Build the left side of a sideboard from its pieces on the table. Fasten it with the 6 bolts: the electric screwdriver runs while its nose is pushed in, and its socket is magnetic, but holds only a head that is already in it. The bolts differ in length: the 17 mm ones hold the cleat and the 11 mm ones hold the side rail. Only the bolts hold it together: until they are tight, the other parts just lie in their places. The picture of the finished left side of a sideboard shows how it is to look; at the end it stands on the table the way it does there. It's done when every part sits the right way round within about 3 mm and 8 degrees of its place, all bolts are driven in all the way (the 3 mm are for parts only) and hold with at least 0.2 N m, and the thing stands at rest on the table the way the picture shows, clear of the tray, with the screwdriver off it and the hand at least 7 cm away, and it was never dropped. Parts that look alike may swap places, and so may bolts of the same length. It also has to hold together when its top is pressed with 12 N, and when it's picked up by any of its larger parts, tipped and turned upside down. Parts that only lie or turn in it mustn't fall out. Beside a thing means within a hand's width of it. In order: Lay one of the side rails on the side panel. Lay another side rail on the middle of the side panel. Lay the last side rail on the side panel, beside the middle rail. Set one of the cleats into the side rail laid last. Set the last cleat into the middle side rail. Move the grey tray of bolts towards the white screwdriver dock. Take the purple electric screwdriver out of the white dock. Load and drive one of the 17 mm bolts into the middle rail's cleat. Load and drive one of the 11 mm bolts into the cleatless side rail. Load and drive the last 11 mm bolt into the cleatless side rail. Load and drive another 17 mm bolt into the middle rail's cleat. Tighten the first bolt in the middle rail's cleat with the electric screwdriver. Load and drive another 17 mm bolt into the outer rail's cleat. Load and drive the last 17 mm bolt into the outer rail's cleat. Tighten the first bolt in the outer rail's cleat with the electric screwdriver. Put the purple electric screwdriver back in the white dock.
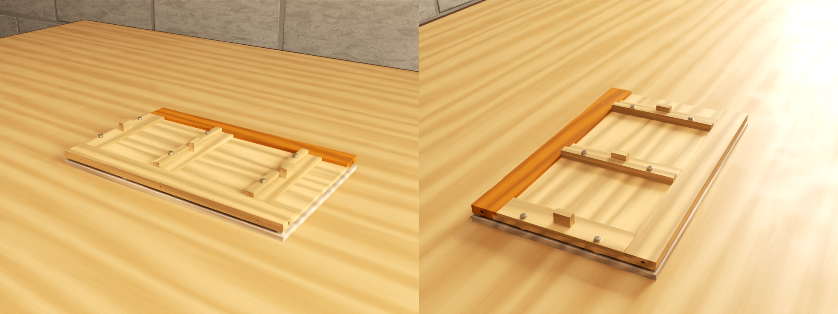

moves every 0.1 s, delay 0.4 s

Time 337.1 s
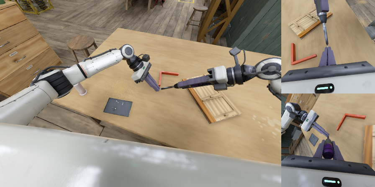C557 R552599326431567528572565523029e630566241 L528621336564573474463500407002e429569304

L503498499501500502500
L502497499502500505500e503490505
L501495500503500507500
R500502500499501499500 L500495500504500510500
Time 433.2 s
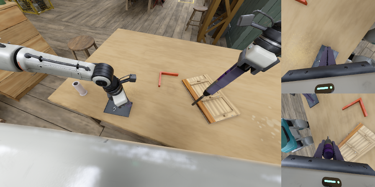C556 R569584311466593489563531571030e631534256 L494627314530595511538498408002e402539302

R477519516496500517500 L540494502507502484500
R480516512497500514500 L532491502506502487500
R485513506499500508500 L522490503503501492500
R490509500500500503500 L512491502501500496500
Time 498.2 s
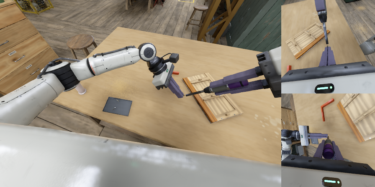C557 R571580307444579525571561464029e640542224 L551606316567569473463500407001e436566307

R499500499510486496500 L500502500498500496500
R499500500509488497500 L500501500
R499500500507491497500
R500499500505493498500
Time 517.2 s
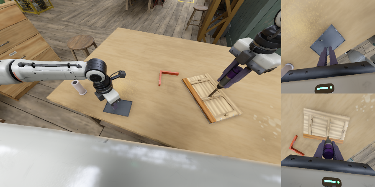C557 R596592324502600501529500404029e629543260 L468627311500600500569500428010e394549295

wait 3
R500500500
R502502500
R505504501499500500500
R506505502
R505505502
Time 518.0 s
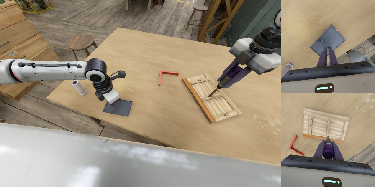C557 R596592324502600501529500404029e629543259 L468627311500600500569500428010e394549295

R504504501
R502503500
R501503500
R500502500
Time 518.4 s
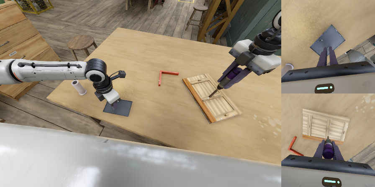C557 R598594325502600500530499404029e629544259 L468627311500600500569500428010e394549295

R500501500
R500501500
R500501500
R500501500
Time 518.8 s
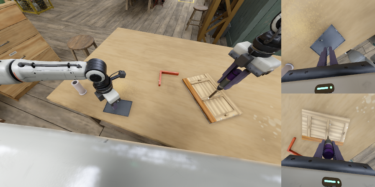C557 R599596325502600500529499404029e629544259 L468627311500600500569500428010e394549295

hold
hold
hold
hold
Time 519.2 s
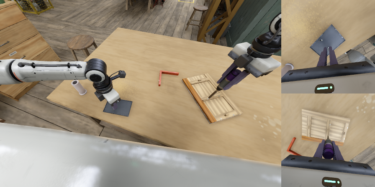C556 R599596325502600500529499404029e629545259 L468627311500600500569500428010e394549295

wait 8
Re498512501
hold
hold
hold
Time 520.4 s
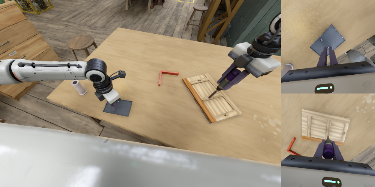C556 R599596325502600500529499404029e629545259 L468627311500600500569500428010e394549295

hold
hold
hold
hold
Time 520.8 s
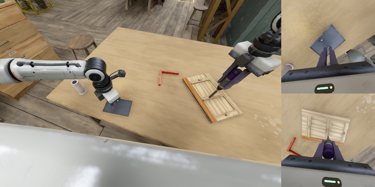C557 R599595325502600500530499404029e629547259 L468626311500600500569500428010e394548295

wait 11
R499500500
R498500500
R498499500
R498499499
R499499499
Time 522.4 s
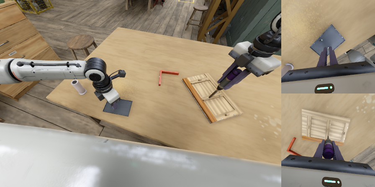C556 R599595325502600500529499404029e629547259 L468626311500600500569500428010e394548295

R500499499
R501500499
R502500499
R502500500
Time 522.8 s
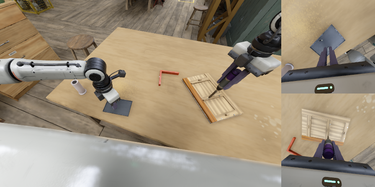C557 R598595325502600500530499404029e629547259 L468626311500600500569500428010e394548295

R501500501
R500500502
R500500502
hold
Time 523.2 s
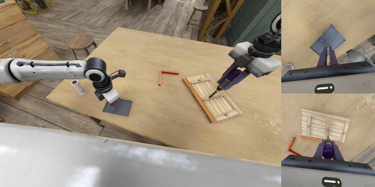C557 R599596324502600500530500404029e629547259 L468626311500600500569500428010e394548295

R499499501
R498500501
R498500500
R498500499
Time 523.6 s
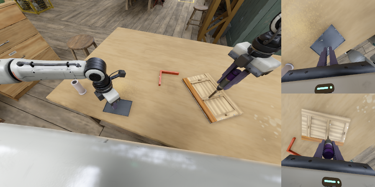C557 R599596325501600500529499404029e629547259 L468626311500600500569500428010e394548295

R499500498
R500501499
R501501500
R501501500
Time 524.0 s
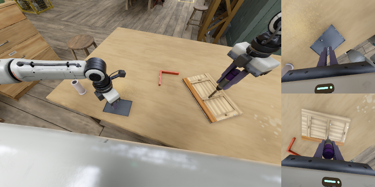C557 R598596325502600500529499404029e628547260 L468626311500600500569500428010e394548295

R500501500
R500501500
R500501500
hold
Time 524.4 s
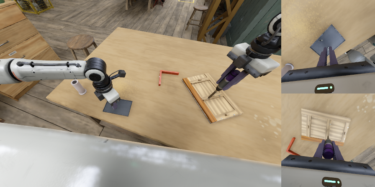C557 R599597325502600500530499404029e629547259 L468626311500600500569500428010e394548295

hold
hold
hold
Re497509500
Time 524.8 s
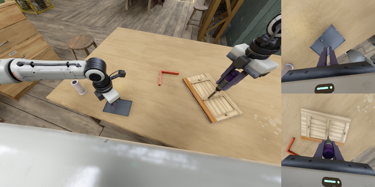C557 R599598325502600500530499404029e629547259 L468626311500600500569500428010e394548295

R500500500
R500503500
R500505500
R500507499
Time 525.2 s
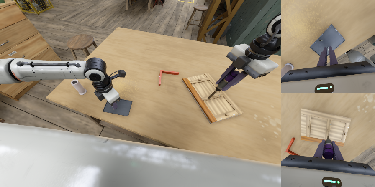C557 R599598325502600500529499404029e628549259 L468626311500600500569500428010e394548295

R500506500
R500506500
R500507500
hold
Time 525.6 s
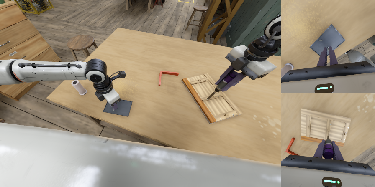C556 R599600325502600500529499404029e628551259 L468628311500600500569500428010e394549295

R500507499
hold
R501508498
R501508499
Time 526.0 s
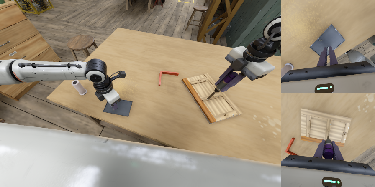C556 R599600325502600500529499404029e628551259 L468627311500600500569500428010e394549295

R501508500
hold
R501508501
R500508501
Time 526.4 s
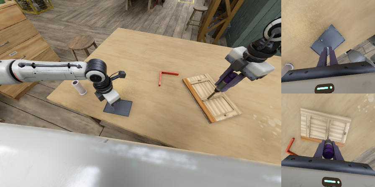C556 R599600325502600501529500404029e628551259 L468627311500600501569500428010e394549295

hold
R499508500
R499508500
hold
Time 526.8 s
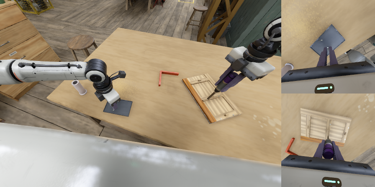C556 R599600325501600500529499404029e628551259 L468627312500600501569500428010e394549295

R499508499
hold
R500508498
R501508499
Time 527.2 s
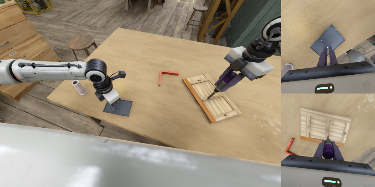C556 R599600325502600500529499404029e628552260 L468627312500600501569500428010e394549295

R501508500
hold
R500508500
hold
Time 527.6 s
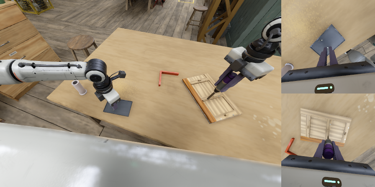C556 R599601325502600501529500404029e628552259 L468627311500600501569500428010e394549295

hold
R500508500
hold
hold
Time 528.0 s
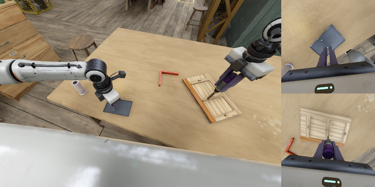C556 R599601325502600500530500404029e628552259 L468627311500600501569500428010e394549295

R500508500
hold
hold
R500509500
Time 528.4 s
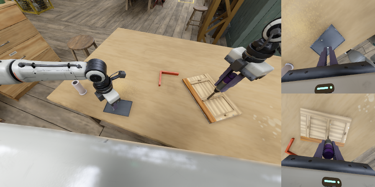C556 R599601325502600500529499404029e628552259 L468627311500600501569500428010e394549295

hold
R500508500
hold
hold
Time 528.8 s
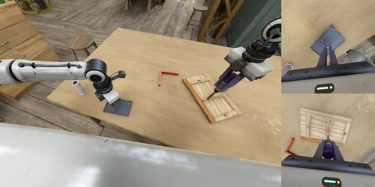C556 R599601325502600500529499404029e628552259 L468627311500600501569500428010e394549295

R500508499
hold
R500508500
R500508500
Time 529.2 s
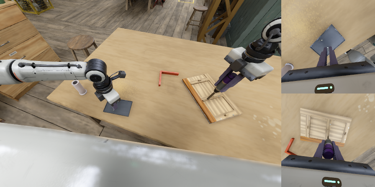C556 R599601325502600500529499404029e628552259 L468627311500600501569500428010e394549295

hold
hold
R500508500
hold
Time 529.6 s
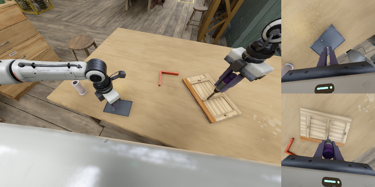C556 R599601325502600500529500404029e628552259 L468627312500600501569500428010e394549295

R500509500
hold
R500508500
hold
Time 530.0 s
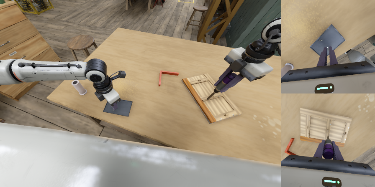C556 R599601325502600500529499404029e628552259 L468627311500600501569500428010e394549295

hold
hold
R500508499
hold
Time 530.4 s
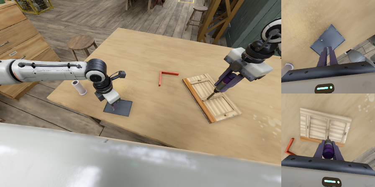C556 R599601325502600500529499404029e628552259 L468627312500600501569500428010e394549295

R500508500
hold
R500508500
hold
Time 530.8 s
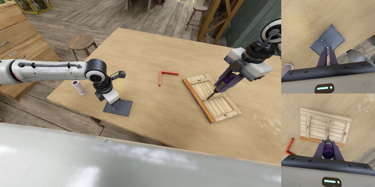C556 R599601325502600500530500404029e628552259 L468627311500600501569500428010e394549295

hold
hold
R500508500
hold
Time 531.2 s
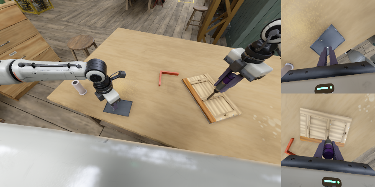C556 R599602325502600500529499404029e628552259 L468627311500600501569500428010e394549295

hold
R500508499
hold
R500509500
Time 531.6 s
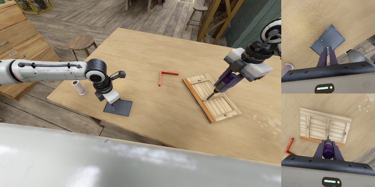C556 R599602325502600500529499404029e628552259 L468627311500600501569500428010e394549295

R500508500
hold
hold
hold
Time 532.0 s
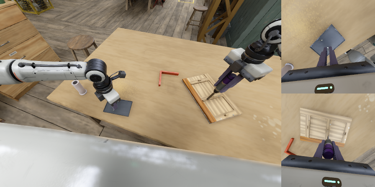C556 R599602325502600500530500405029e628552259 L468627312500600501569500428010e394549295

R500508500
hold
hold
hold
